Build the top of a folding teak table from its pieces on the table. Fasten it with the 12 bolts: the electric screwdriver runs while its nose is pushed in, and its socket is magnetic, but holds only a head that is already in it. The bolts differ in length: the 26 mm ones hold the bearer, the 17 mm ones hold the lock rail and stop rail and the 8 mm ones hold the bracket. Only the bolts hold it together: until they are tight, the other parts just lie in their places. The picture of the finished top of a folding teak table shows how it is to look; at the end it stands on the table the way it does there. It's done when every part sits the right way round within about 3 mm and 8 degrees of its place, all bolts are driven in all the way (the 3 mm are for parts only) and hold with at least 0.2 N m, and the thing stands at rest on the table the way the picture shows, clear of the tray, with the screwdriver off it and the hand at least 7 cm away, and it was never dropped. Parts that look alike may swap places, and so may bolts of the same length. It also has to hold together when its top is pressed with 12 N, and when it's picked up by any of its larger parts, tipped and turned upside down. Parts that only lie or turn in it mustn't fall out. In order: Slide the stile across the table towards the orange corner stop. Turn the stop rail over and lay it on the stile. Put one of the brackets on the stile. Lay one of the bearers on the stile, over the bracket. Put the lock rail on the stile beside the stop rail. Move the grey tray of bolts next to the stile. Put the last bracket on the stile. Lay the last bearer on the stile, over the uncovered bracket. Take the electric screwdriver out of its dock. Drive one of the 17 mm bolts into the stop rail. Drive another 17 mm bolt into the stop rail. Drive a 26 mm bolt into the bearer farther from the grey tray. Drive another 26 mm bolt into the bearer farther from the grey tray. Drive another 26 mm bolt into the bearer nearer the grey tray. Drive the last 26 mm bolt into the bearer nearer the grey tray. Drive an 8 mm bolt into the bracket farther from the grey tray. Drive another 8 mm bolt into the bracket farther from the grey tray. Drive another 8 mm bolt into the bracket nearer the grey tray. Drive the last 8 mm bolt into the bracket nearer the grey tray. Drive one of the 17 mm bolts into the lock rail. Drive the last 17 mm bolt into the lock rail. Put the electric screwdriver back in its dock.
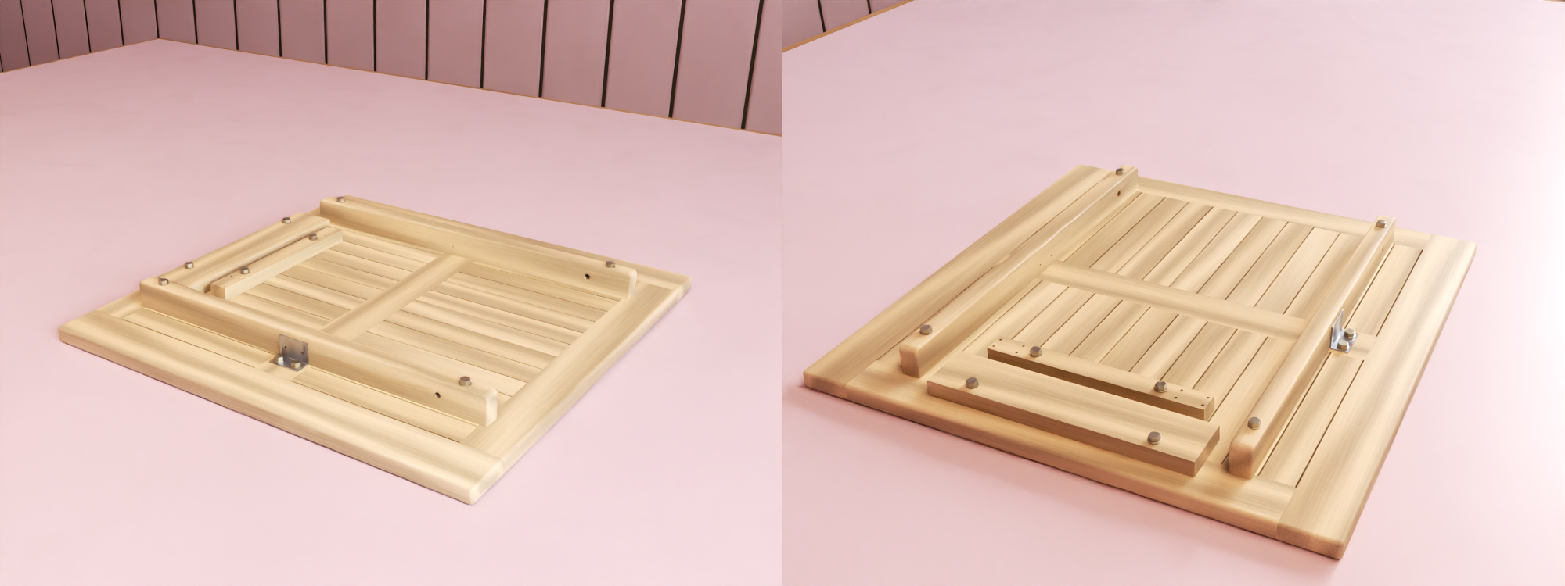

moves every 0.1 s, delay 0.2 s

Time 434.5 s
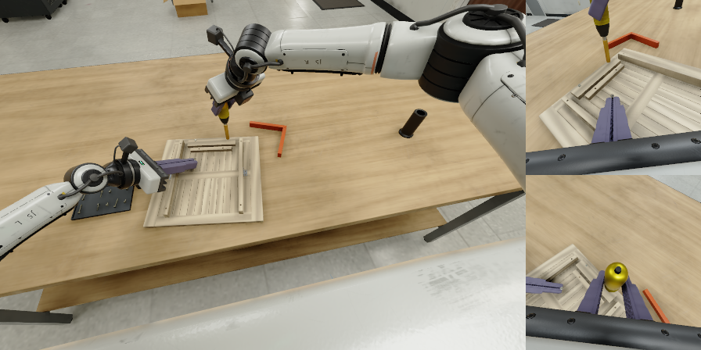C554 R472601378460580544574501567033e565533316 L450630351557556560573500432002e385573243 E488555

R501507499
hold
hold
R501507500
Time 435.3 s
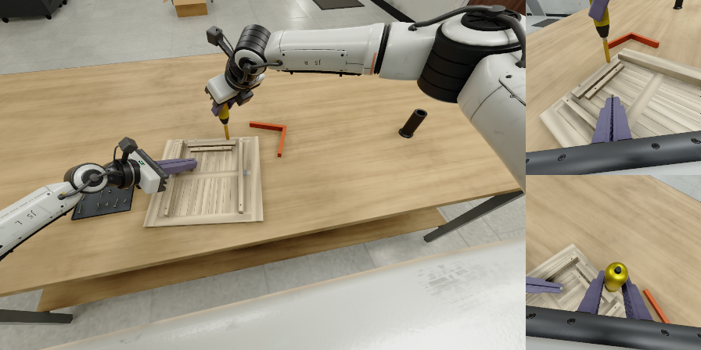C554 R471601378460580544574501567033e565534316 L450630351557556560573500432002e385573243 E488555

hold
R501508499
hold
hold
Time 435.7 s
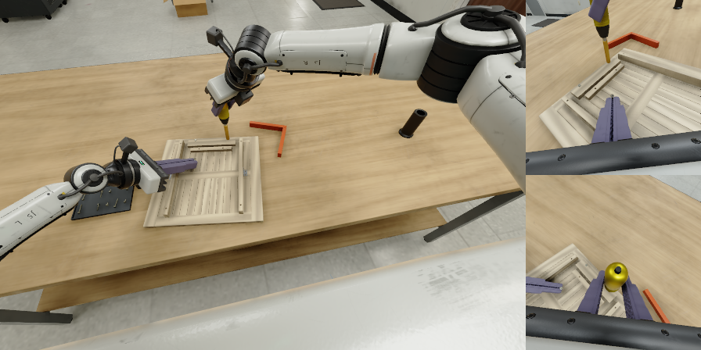C554 R471602378460580544574500567033e565534316 L450630351557556560573500432002e385573243 E488555

hold
hold
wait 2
Re500514500
hold
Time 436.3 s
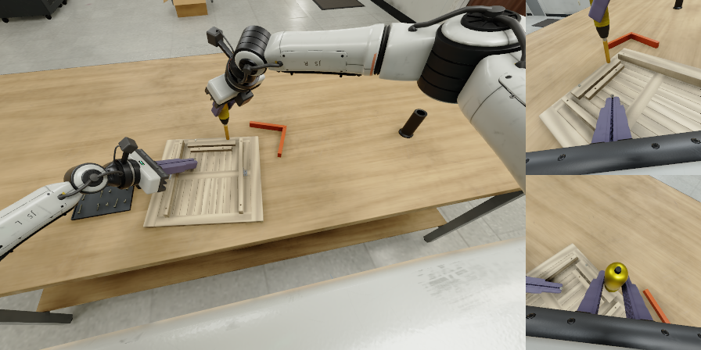C554 R471602378460580544574501567033e565534316 L450630351557556560573500432002e385573243 E488555

hold
hold
hold
hold
